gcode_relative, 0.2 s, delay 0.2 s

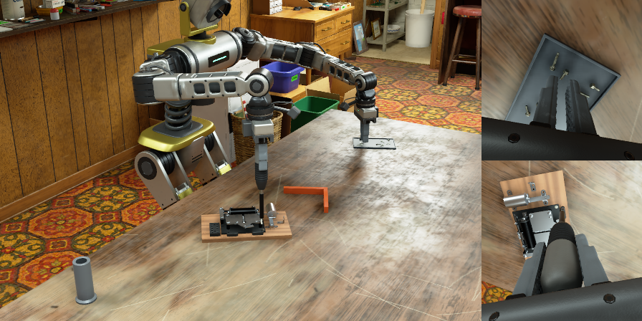R 497 -385 216, 2 1 -100, 64 -77 0, 32. L 469 380 26, 3 2 -100, -65 76 0, 11. Base. Camera 1278 -1694 853, -50 78 -38, 84 53 -2

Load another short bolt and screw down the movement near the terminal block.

T1 G91 G1 X0.1 Y-0.3 Z-3.2 A0.0 B0.0 C0.0 S0.0
T2 G91 G1 X0.4 Y0.1 Z-2.6
